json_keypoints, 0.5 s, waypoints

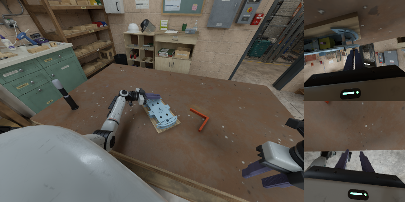R 386 -205 143, 0 0 -100, 9 -100 0, 44. L 655 322 61, 77 -57 -31, 60 80 2, 6. Base. Head 33 43. Camera 140 45 557, 61 40 -68, 54 -84 0
{"right": {"points": [386.1, -204.4, 263.2, 383.1, -172.6, 143.1, 388.9, -236.5, 143.2]}, "left": {"points": [563.2, 389.9, 97.9, 662.8, 332.4, 61.3, 647.2, 311.6, 60.8]}, "base": [0.0, 0.0, 0.000], "head": [0.576, 0.750]}

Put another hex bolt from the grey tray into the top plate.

{"left": {"points": [560.6, 390.5, 94.3, 658.5, 330.8, 57.5, 646.4, 314.6, 57.2]}}
